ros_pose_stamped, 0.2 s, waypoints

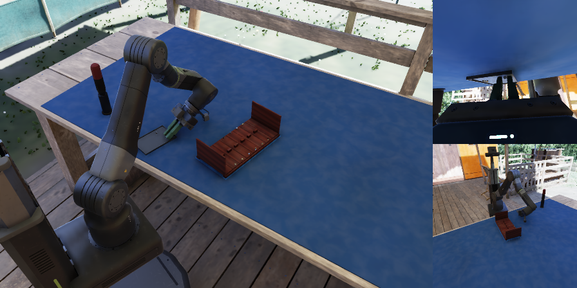R 413 213 18, -79 8 -61, -11 -99 1, 10. Base. Camera -75 -755 958, 44 59 -68, 79 -61 -2
pose: {position: {x: 0.4126, y: 0.2130, z: 0.0182}, orientation: {x: -0.896, y: 0.050, z: 0.441, w: 0.020}}
gripper: {position: 0.0101}
base: {forward: 0.0000, left: 0.0000, turn_left: 0.000}

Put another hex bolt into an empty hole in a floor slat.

pose: {position: {x: 0.4120, y: 0.2136, z: 0.0123}, orientation: {x: -0.897, y: 0.052, z: 0.438, w: 0.017}}
gripper: {position: 0.0000}
base: {forward: 0.0000, left: -0.0004, turn_left: 0.000}
